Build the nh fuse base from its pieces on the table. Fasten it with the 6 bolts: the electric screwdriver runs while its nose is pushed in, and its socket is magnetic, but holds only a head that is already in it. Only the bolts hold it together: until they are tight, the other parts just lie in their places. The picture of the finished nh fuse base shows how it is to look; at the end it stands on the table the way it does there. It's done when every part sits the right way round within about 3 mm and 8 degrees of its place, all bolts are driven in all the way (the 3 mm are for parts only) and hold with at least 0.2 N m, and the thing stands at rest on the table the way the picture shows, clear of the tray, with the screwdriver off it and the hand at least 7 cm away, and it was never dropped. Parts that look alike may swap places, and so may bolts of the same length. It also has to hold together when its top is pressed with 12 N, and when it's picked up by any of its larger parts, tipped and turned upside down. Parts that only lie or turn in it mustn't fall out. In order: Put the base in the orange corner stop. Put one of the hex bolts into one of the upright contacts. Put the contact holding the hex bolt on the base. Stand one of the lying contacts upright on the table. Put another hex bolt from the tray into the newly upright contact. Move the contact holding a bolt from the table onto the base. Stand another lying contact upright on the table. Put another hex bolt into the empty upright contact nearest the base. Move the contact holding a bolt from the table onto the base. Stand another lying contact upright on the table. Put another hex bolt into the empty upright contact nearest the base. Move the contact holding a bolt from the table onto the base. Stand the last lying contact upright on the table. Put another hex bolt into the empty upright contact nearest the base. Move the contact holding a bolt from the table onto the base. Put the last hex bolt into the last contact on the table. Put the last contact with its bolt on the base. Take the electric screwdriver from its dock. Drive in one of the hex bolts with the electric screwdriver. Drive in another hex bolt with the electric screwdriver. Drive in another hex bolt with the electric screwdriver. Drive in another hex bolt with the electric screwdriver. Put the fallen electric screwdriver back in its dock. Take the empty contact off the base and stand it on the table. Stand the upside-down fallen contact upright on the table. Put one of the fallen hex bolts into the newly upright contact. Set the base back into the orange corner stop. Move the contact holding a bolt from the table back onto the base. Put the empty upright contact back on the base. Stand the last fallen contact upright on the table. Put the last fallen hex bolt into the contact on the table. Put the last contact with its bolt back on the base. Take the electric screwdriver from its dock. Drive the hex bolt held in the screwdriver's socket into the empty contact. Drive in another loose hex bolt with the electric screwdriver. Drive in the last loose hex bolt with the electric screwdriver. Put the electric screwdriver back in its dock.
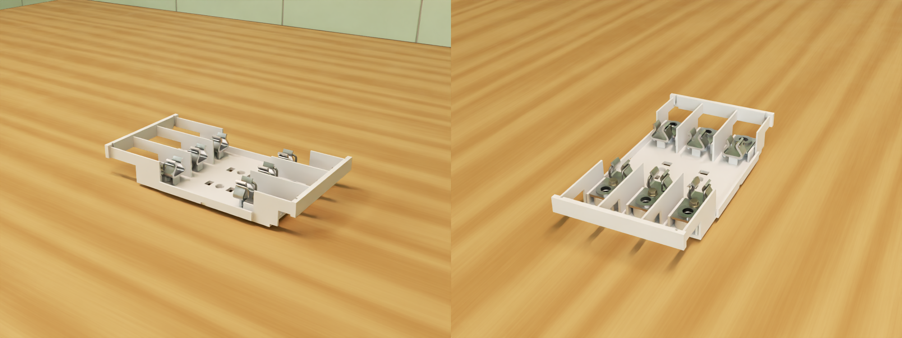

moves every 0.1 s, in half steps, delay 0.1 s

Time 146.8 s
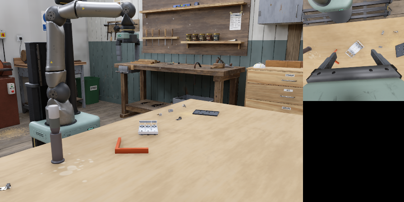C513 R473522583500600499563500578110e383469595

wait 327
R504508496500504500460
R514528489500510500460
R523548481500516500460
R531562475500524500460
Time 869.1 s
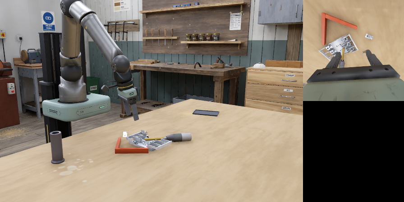C513 R484580535519598510456500590080e418461565

B501534499
B501519500
hold
hold
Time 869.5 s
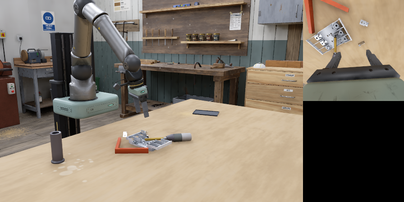C513 R491580543519598509456500590080e424461573

hold
hold
hold
hold
hold
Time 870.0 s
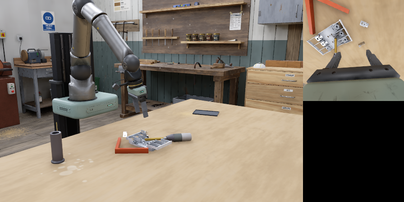C513 R490580542519598510456500590080e423461572

hold
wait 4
R500500500500500500484
R514502495498502506500
R534508488495506512500
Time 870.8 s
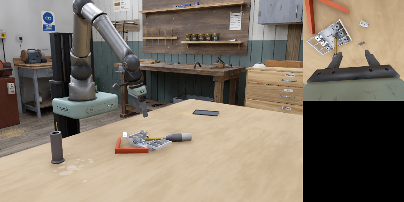C513 R490580542519598509456500590064e424461572

R551512484491510520500
R559512479487514527500
R567514477487514531500
R571518475487514533500
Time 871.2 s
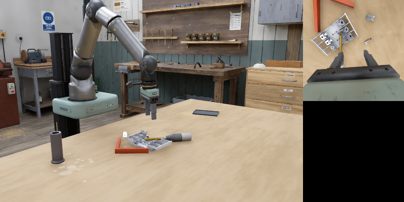C513 R502582538502600501464499593064e438465573

R573520471487516533500
R575520471489516531500
R573522471491514530500
R569522475491512530500
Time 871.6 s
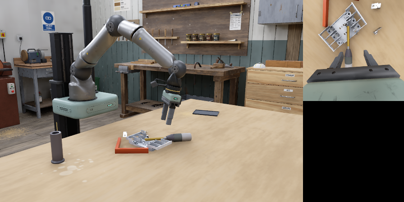C513 R518587532477597495475499597064e461482573

R559522481493512526500
R543522486495508520500
R524524493499504512500
R508524500
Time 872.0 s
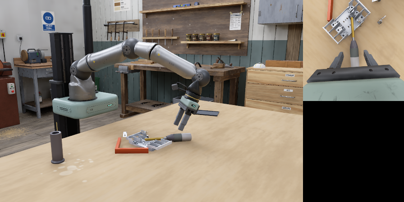C513 R530591528459591493483500598064e478508574

R502518500
R502510502
R500506502
R500504502
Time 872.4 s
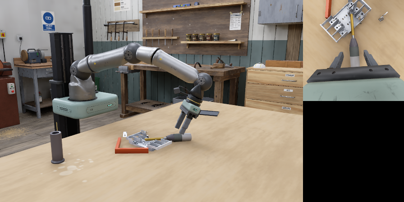C513 R531595528458591493483499599064e480513574

hold
hold
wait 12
R500510500
R498536500
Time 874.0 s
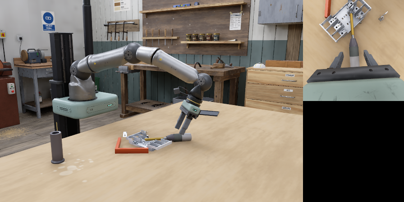C513 R531595529459591493483499599064e480513574

R498560500
R498552502
R498524502
R500504500
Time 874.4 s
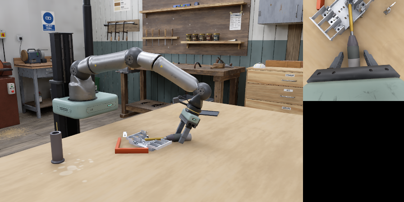C513 R530606529458591494483499599064e481519573

hold
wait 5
R500500500500500500460
R500500500500500500460
R500500500500500500460
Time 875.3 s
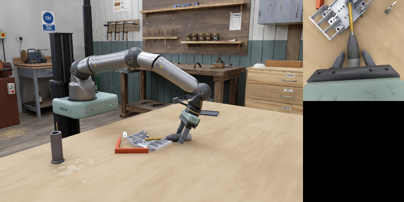C513 R530606529459591493483499599040e481519573

R500500500500500500464
hold
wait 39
R504496500
R508496502
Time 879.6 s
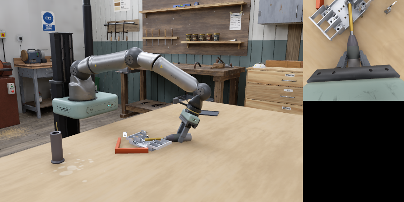C513 R530606529459591493483499599036e481519573

R512494501
R512494501
R510494502
R508488502
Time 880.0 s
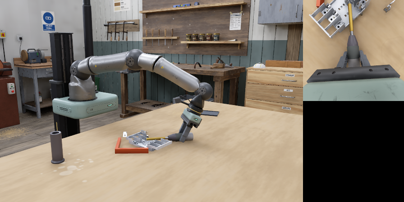C513 R532605529459591494483499599036e482521574

R502484500
R498482500
R496482498
R498480498
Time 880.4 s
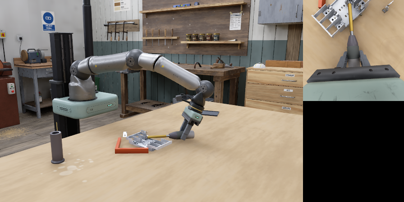C513 R533602529459591493483499598036e482521574

R498480500
R498480500
R496478500
R496478500
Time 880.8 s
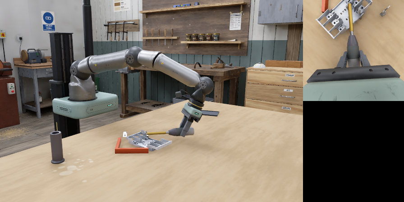C513 R533598529459591493483499599036e481518574

R494480502
R492482502
R488480505e488470497
R486480509
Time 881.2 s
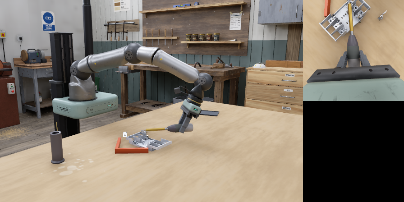C513 R531594529459591493483499599036e480513574

R486480511
R486484511
R484482511
R482482511
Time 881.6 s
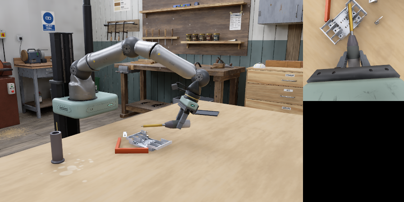C513 R528591531459591493483499598036e477506574

R481484513
R482484511
R484484509
R488488509
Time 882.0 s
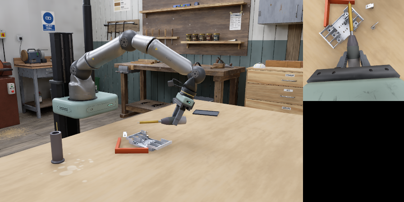C513 R524587534459591493483499598036e475498576

R492490506
hold
hold
hold
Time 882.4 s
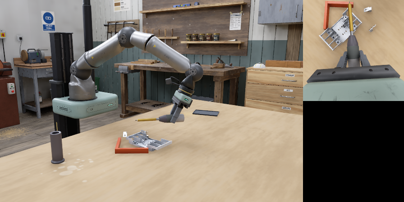C513 R522586535459591493483499599036e473495576

hold
hold
hold
hold
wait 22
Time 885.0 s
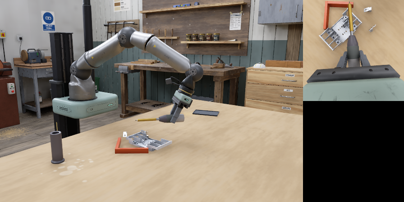C513 R522586535459591493483499599036e473495576

hold
hold
hold
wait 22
R494490496500500496500
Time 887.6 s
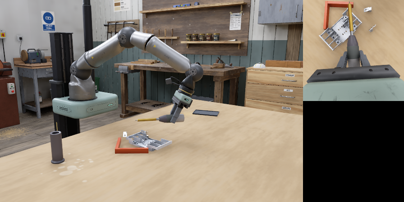C513 R522586535459591493483499599036e473495576

R479476487501500488500
R465462476503502478500
R454452466505502472500
R446448462505502470500
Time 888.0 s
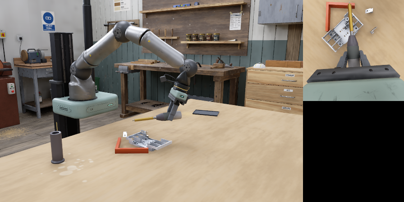C513 R518581532468595495483500599036e466486575

R440446465505502470500
R438444463505500470500
R440446461505500470500
R438450459507502470500
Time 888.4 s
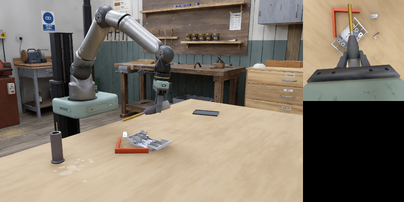C513 R505570524492600498484500599036e446470572

R434450459507502470500
R434450461505502470500
R434452463505502470500
R434454463505500472500
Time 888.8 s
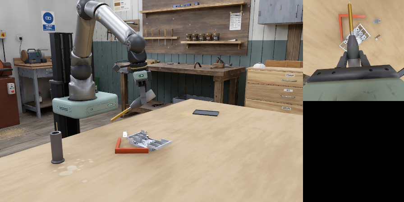C513 R491559515516599502485500599036e426461572

R430456461503500472500
R428458461503502470500
R424460465505502470500
R422464466505502472500
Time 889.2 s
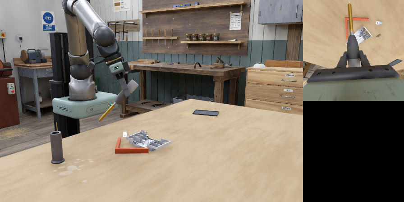C513 R476549506538592505486501599036e409458573

R420468462505502472500
R420470460505500472500
R418468462503500470500
R418468464503502470500
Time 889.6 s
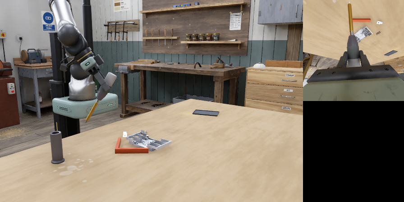C513 R458542498558581507487500599036e395459571

R418472462505502472500e433530481
R420478462505500472500
R418478466503500470500
R418478466503502470500
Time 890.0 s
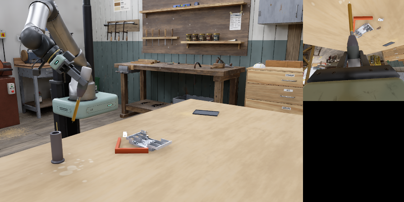C513 R440536489575566509488500599036e380465567

R420480466503502472500
R429488469503502476500
R445498477501502480500
R465510486501500486500
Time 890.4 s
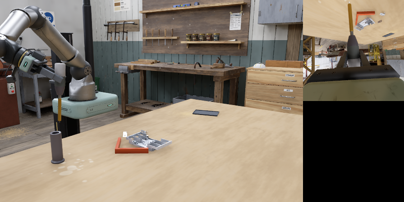C513 R422532482587548509489501599036e368474562

R484516495
R498518500
R502512500
R500506498
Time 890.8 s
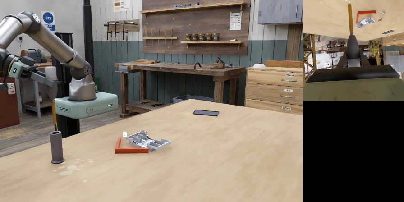C513 R418535480590542509489501599036e364479559

R500502498
R502500500
hold
hold
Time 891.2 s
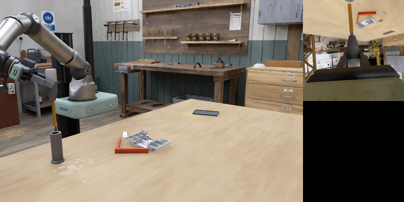C513 R418536479590542509490501599036e364480559

hold
hold
hold
hold
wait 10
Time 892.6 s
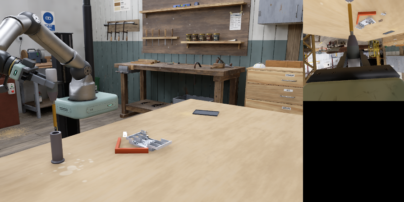C513 R418536480590542509490501599036e364480559

hold
hold
hold
hold
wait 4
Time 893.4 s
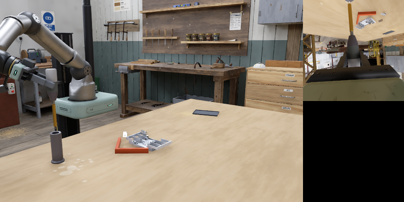C513 R418536480590542509490501599036e364480559

hold
hold
hold
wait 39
R498504502
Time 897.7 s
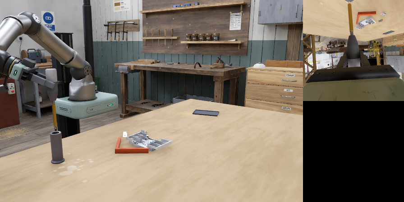C513 R418536480590542509490501599036e364480559

R494512502
R494516502500500498500
R496514502
R500514500
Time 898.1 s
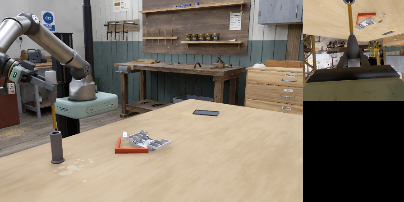C513 R417538480590542509490501599036e363480559

R500514500
R500514500
R500514502
R502514500
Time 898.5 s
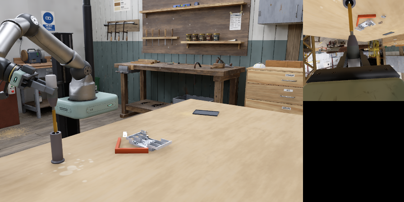C513 R417542480590542509490501599036e362482558

R502514500
R500514500
R500516502
R502520502
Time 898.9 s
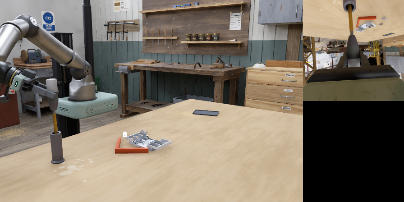C513 R417546480590542509489501599036e362484557

R500524502
R498524500
R498526500
R500526500
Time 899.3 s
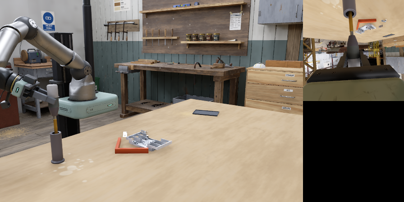C513 R417550480590542509490501599036e361485556

R500524500
R500524500
R500524500
R500522500
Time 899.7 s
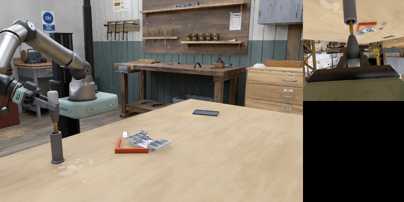C513 R417556480590542509489501599036e360488554

R498518500
R498512500
R500508500
R500504500
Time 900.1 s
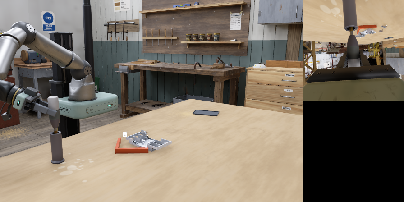C513 R417561480590542509489501599036e360491553

R500502500
hold
R500500500
hold
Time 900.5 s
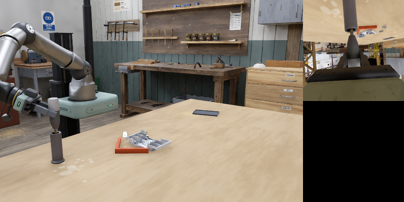C513 R417562480590542509489501599036e360491552

hold
hold
hold
hold
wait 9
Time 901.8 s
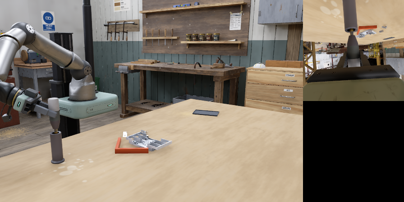C513 R417562480590542509489501599036e360491552

hold
hold
hold
hold
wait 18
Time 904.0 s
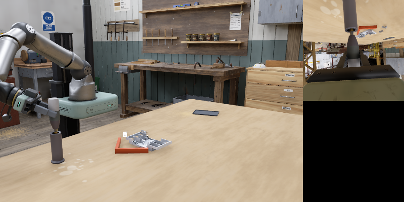C513 R417562480590542509489501599036e360491552

hold
R498506500
R498514500
R498516498
R498514498
R498512498
